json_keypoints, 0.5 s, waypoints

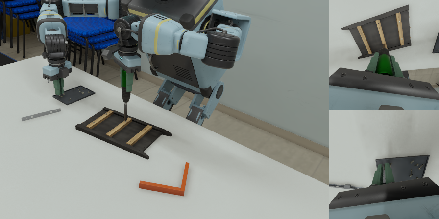R 475 -255 786, -1 0 -100, -99 -14 1, 8. L 441 91 928, 0 0 -100, -34 -94 0, 31. Base. Camera 1222 830 1461, -70 -51 -50, -62 78 8
{"right": {"points": [475.5, -254.8, 906.5, 488.2, -253.1, 786.4, 460.9, -257.0, 786.6]}, "left": {"points": [440.2, 90.7, 1047.9, 432.2, 67.1, 927.8, 449.4, 114.7, 927.9]}, "base": [0.0, 0.0, 0.000]}

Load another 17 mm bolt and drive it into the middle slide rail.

{"right": {"points": [475.4, -255.0, 894.9, 488.8, -253.2, 774.8, 460.3, -257.3, 775.0]}, "left": {"points": [441.2, 90.9, 1042.5, 438.2, 81.4, 922.5, 445.0, 100.2, 922.5]}}
